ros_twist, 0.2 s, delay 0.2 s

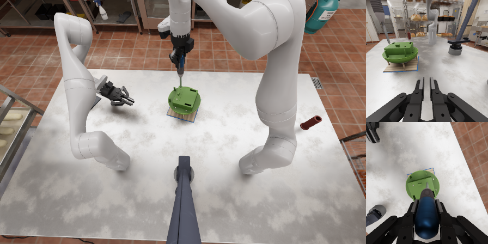R 451 30 315, -1 1 -100, 86 -51 -1, 34. L 360 310 118, -33 -91 -27, -94 34 -1, 11. Camera -98 2 805, 44 1 -90, 3 -100 0

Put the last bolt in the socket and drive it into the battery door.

right_twist: {linear: {x: 0.003, y: 0.002, z: -0.011}, angular: {x: 0.00, y: 0.00, z: 0.00}}
right_gripper: {position: 0.000}
left_twist: {linear: {x: 0.000, y: 0.000, z: 0.000}, angular: {x: 0.00, y: 0.00, z: 0.00}}
left_gripper: {position: 0.011}
